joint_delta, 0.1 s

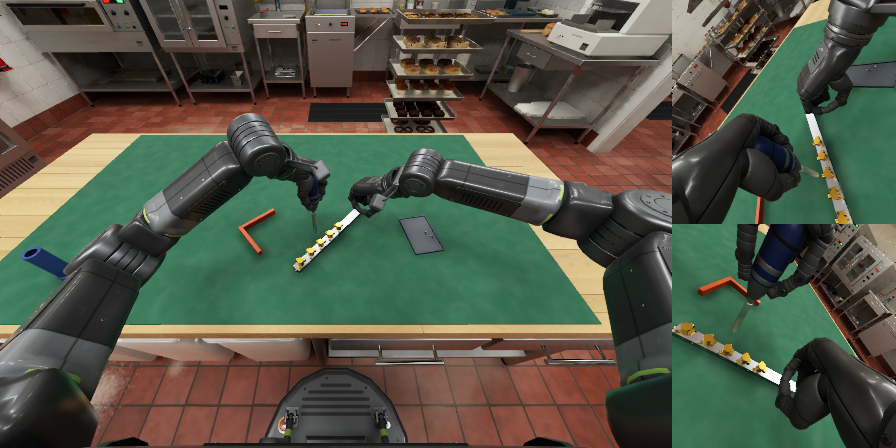R joints 87 40 -90 100 70 -47 22, 532 -70 135, 4 5 -100, 72 70 6, 0, tips 17 43 107, 19 51 108, 7 45 64, -10 43 57, -22 41 52. L joints 68 28 -53 108 51 -88 35, 508 56 209, 0 -1 -100, -88 47 -1, 24, tips 18 -26 124, 24 -64 125, 5 -65 125, -10 -43 56, -22 -42 50. Torso joints 262. Base. Head 0 46. Camera 107 0 587, 65 0 -76, 0 -100 0

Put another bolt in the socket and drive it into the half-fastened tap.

R451481550394726528367500t503514490i503486490m500500500r499500499l500500500 L453528510528493521477485t500467487i498514495m499518491r500500500l500500500
